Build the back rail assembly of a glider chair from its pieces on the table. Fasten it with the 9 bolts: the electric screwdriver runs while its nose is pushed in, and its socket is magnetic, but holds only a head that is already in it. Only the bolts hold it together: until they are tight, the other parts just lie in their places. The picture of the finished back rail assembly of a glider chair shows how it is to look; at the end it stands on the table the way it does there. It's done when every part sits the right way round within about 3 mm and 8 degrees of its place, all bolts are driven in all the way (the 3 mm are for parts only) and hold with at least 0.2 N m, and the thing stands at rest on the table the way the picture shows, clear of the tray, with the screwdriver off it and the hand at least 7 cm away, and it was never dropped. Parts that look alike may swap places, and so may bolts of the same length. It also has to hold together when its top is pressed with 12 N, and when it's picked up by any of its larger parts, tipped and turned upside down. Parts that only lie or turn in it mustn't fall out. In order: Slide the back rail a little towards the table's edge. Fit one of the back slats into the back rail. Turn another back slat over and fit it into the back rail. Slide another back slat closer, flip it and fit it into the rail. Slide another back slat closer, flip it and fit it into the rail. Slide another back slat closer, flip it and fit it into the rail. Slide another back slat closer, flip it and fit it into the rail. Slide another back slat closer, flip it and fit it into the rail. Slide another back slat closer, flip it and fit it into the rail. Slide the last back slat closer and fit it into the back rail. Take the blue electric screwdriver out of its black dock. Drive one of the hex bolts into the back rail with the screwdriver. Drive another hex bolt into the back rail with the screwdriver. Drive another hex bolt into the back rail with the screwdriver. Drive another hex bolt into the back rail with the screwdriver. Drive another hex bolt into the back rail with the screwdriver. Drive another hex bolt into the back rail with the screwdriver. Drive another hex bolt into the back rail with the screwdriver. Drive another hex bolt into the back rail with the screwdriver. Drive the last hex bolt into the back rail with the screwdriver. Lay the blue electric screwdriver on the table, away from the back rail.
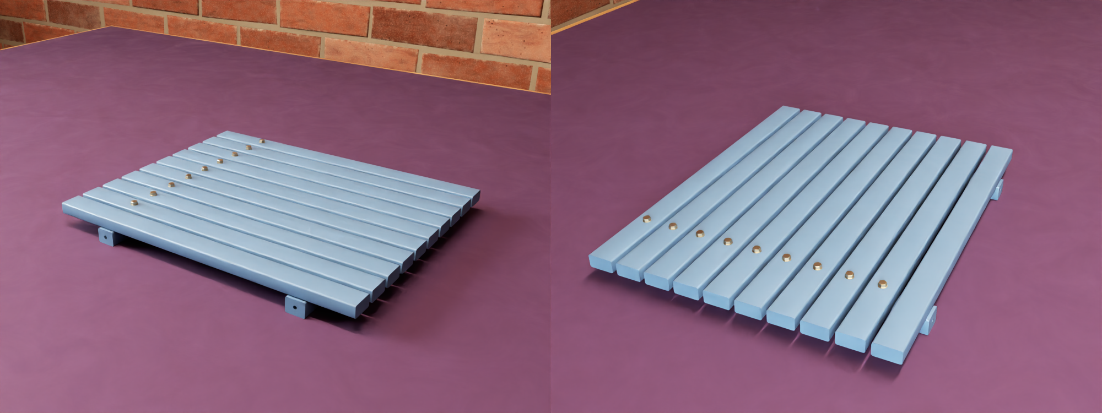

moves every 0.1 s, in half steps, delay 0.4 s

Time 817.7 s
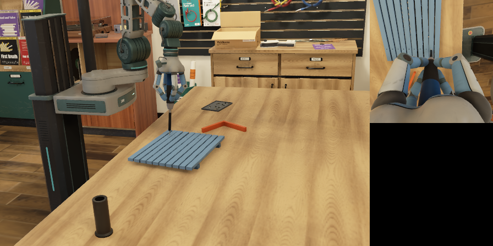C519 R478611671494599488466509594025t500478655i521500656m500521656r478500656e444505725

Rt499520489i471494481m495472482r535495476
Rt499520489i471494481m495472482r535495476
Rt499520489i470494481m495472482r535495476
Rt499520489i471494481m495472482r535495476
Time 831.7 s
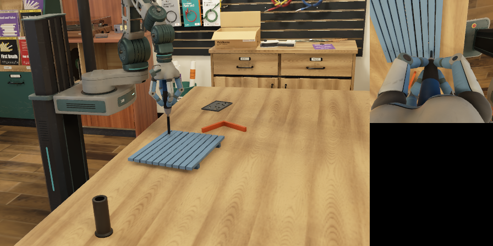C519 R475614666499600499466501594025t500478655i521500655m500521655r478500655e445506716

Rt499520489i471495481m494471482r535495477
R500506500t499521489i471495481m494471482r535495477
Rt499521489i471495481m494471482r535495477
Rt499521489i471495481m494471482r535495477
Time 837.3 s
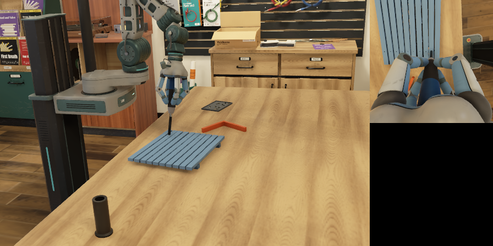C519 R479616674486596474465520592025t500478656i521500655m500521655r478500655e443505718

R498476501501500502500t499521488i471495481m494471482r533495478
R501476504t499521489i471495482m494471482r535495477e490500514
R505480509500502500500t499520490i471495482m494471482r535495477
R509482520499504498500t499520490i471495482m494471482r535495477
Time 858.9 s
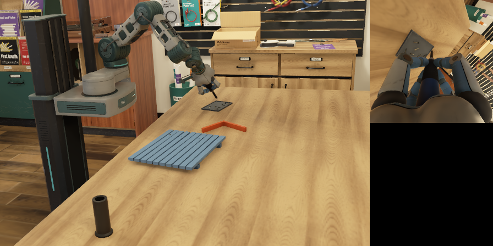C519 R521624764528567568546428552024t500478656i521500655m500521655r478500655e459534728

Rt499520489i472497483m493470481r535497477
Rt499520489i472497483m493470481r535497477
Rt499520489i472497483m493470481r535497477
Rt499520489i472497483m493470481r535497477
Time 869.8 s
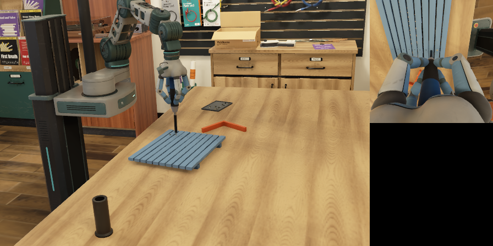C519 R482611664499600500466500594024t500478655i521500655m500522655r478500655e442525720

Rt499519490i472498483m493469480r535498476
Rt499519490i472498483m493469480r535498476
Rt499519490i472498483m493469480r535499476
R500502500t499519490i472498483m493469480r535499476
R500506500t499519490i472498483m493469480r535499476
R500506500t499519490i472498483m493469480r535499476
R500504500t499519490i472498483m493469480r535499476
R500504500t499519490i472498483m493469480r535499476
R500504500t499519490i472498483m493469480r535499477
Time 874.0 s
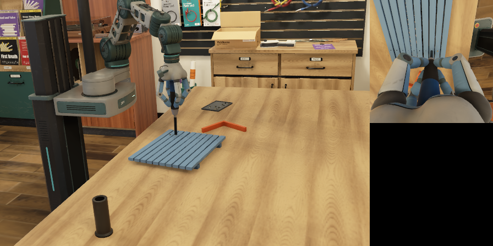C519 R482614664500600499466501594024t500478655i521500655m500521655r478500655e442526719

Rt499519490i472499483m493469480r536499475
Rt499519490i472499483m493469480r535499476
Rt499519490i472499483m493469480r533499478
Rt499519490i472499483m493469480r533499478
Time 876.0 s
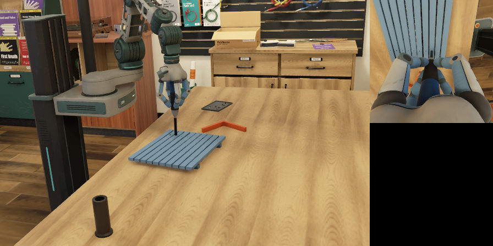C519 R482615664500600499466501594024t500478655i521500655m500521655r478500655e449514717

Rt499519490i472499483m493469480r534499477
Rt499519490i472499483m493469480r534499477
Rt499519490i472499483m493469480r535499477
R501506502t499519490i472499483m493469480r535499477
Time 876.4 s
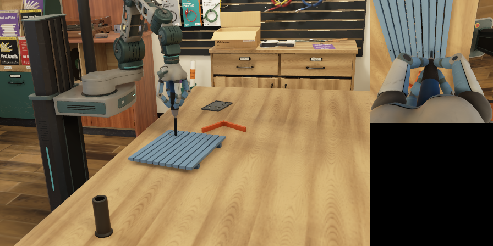C519 R482615664500600499466501594024t500478655i521500655m500521655r478500655e449514717

Rt499519490i472499483m493469480r534499477
Rt499519490i472499483m493469480r534499477e508470479
Rt499519490i472499483m493469480r534499477
Rt499519490i472499483m493469480r535499476
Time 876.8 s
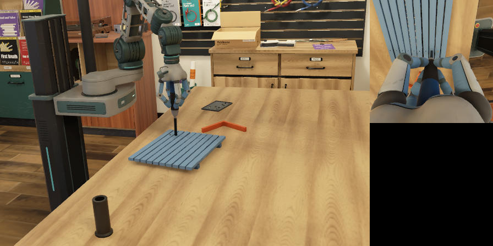C519 R482615664500600499466501594024t500478655i521500655m500521655r478500655e449514717

Rt499519490i472499483m493469480r534499477
R501506502t499519490i472499483m493469480r534499477
Rt499519490i472499483m493469480r534499477
Rt499519490i472499483m493469480r534499477
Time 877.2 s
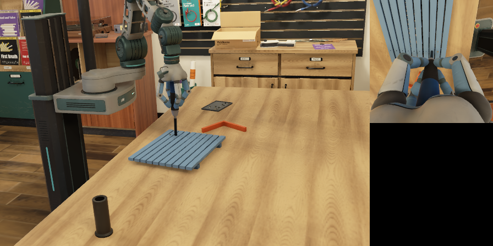C519 R482616663500600499465501594024t500478655i521500655m500521655r478500655e450510715

R501504502t499519490i472499483m493469480r534499477
Rt499519490i472499483m493469480r534499477
Rt499519490i472499483m493469480r534499477
Rt499519490i472499483m493469480r534499477
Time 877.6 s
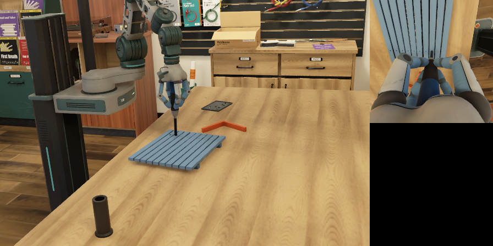C519 R482616663500600499466501594025t500478655i521500655m500521655r478500655e450510715

Rt499519490i472499483m493469480r534499477
Rt499519490i472499483m493469480r534499477e503494491
Rt499519490i472499483m493469480r534499477
R501506502498500501500t499519490i472499483m493469480r534499477
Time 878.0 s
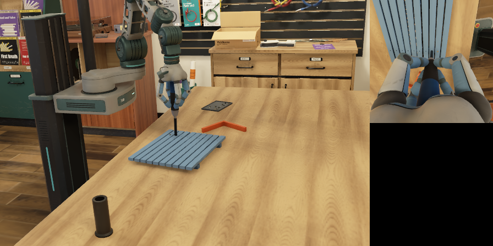C519 R482615664500600499466501594025t500478655i521500655m500521655r478500655e450510715

R507506517489500506500t499519490i472499483m493469480r534499477
R512508532476500512500t499519490i472499483m493469480r534499477
R517508541471500514500t499519490i472499483m493469480r534499477
R517508541471500514500t499519490i472499483m493469480r534499477
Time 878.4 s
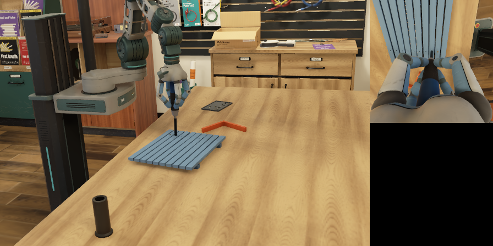C519 R482616663500600499466501594025t500478655i521500655m500521655r478500655e450509714

R512506530478500509500t499519490i472499483m493469481
R508502518485500507500t499519490i472499483m493469480
R505500509493500504500t499519490i472499483m493469481
R504498505494500502500t499519490i472499483m493469480
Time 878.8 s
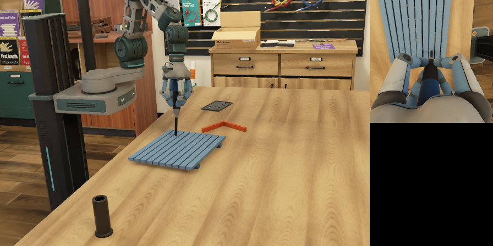C519 R484616669493598483465514593025t500478655i521500655m500521655r478500655e451509722

R503496503t499519490i472499483m493469480
R501494504t499519490i472499483m493469480r535499476
R501490502t499519490i472499483m493469481r535499476
R501484502t499519490i472499483m493469481
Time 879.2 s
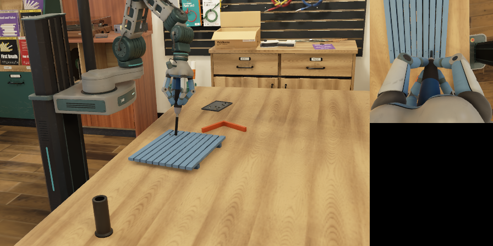C519 R486616672488596473465521591025t500478655i521500655m500522655r478500655e452509728

R501476502t499519489m493469480r534499477
R501474502500502500500t499519490i472499483m493468480r535499476
R504478507500506500500t499519490i472499483m493468480
R509482516501512497500t499519490m493468480
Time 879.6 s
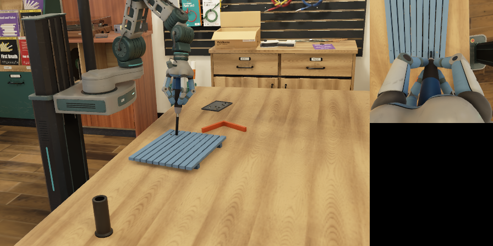C519 R486615672488595472465522591025t500478655i521500655m500522655r478500655e452509729

R515482527500518494500t499519490m493468480
R520478536499524492500t499519490m493468480
R524472547499532490500t499519490m493468480
R530468560500540487500t499519490m493468480
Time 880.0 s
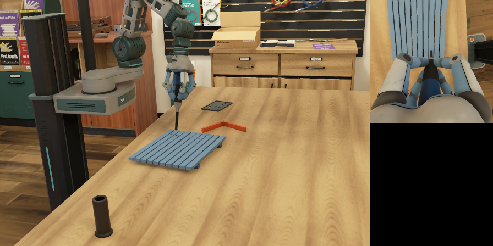C519 R486610674488595473467522592025t500478655i521500655m500522655r478500655e450508730

R536470572501548485500t499519490m493468480
R543474581501554485500t499519490m493468480
R544478585501558485500t499519490m493468480
R545480586501560485500t499519490m493468480
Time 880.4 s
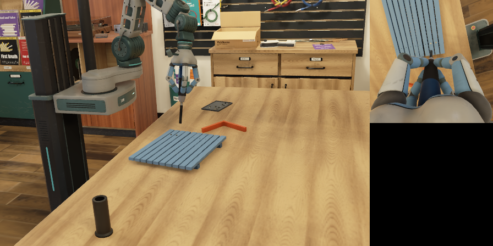C519 R491606682489596474488524596025t500478655i521500655m500522655r478500655e449507735

R543484589503562484500t499519490m494468480
R543488589503562484500t499519490m494468480
R545490588503562484500t499519490m494468480e512512530
R545492588502562487500t499519490m494468480
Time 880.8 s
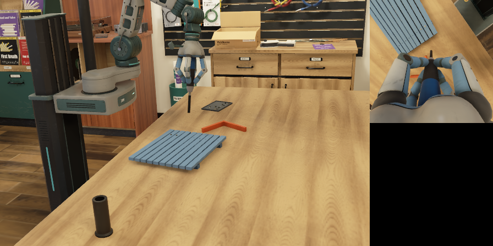C519 R500600699491597479529523593025t500478655i521500655m500522655r478500655e447507741

R545496588502562487500t499519490m494468480
R547500586504562486500t499519490m494468480
R545504586505562488500t499519490m494468480
R543506589505562488500t499519490m494468480
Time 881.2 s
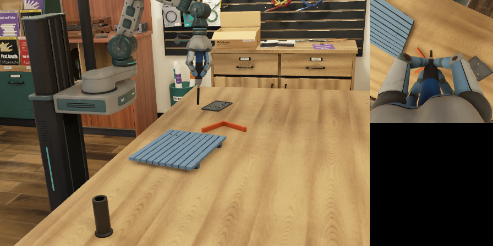C519 R509598718493598484569517570025t500478655i521500655m500522655r478500655e449509746

R545510588505564490500t499519490m494468480
R545512588505562490500t499519490m494468480
R545516586505562490500t499519490m494468480
R545520586506562492500t499519490m494468480e529538526
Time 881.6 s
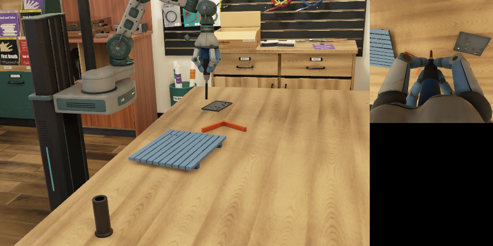C519 R519599737495599488594509532025t500478655i521500655m500522655r478500655e454512752

R544524583508560491500t499519490m494468480
R542526577506556492500t499519490m494468480
R537526568506550494500t499519490i472500482m494468479
R531528557507542496500t499519490m494468479
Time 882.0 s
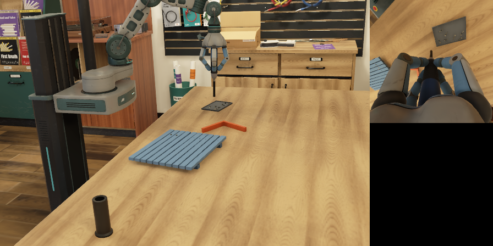C519 R528602756497600492599502487025t500478655i521500655m500522655r478500655e460518758

R527526544505534496500t499519490m494468479
R522522535503526497500t499519490m494468480
R515516527503520497500t499519490m494468480
R512512519503516497500t499519490m494468480
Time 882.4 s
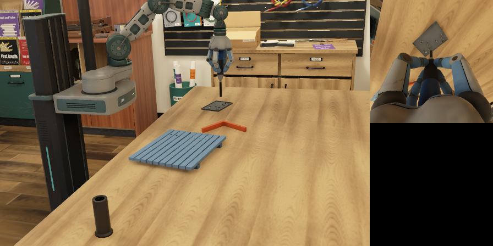C519 R536608772499600497587500450025t500478655i521500655m500522655r478500655e467526763

R509506514503512497500t499519490m494468480
R507506510502508499500t499519490m494468480
R504502507500506500500t499519490m494468480
R503500503t499519490m494468479
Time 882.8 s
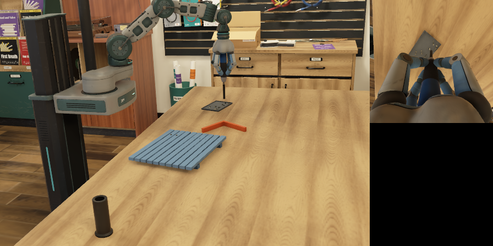C519 R540612780500600499576499435025t500478655i521500655m500522655r478500655e471531766

R501498504502500499500t499519490m494468479
R501498502502500499500t499519490m494468479
Rt499519490m494468479
Rt499519490m494468479
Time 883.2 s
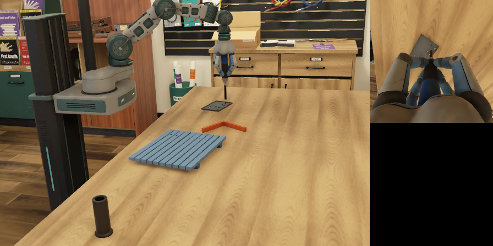C519 R542614782500600499572499430025t500478655i521500655m500522655r478500655e473533766

Rt499519490m494468479
Rt499519490m494468479
Rt499519490m494468479
Rt499519490m494468479
Rt499519490m494468479
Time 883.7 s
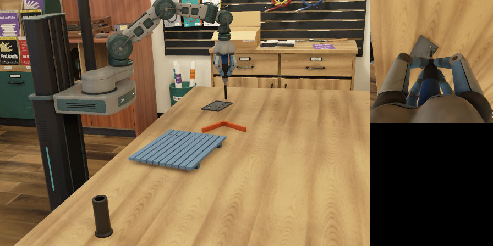C519 R542614782500600500572500430025t500478655i521500655m500522655r478500655e473533766

Rt499519490m494468479
Rt499519490m494468479
Rt499519490m494468479
Rt499519490m494468479
Rt499519490m494468479
Rt499519490m494468479
Rt499519490m494468479
Rt499519490m494468479
Rt499519490m494468479
Rt499519490m494468479
Rt499519490m494468479
Rt499519490m494468479
Rt499519490m494468479
Rt499519490i471500482m494468479
Rt499519490m494468479
Rt499519490m494468479
Rt499519490m494468479
Rt499519490m494468479
Rt499519490m494468479
Rt499519490m494468479
Rt499519490m494468479
Rt499519490m494468479
Rt499519490m494468479
Rt499519490m494468479
R498502501t499519490m494468479
R497510505t499519490m494468479
R499514509t499519490m494467479
R499514509t499519490m494467479
R500510506t499519490m494467479
R501506502t499519490m494467479
R500504500t499519490m494467479
R499504498t499519490m494467479
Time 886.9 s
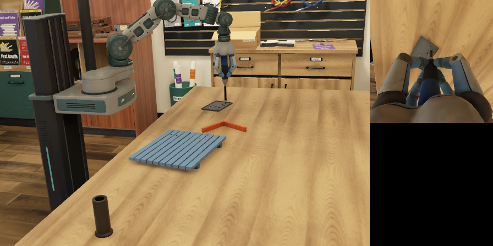C519 R542616783500600500572500430025t500478655i521500655m500522655r478500655e473534767

R500506500t499519490m494467479
R500506500t499519490m494467479
R498502501500502500500t499519490m494467479
R492502502500506500500t499519490m494467479r534500477
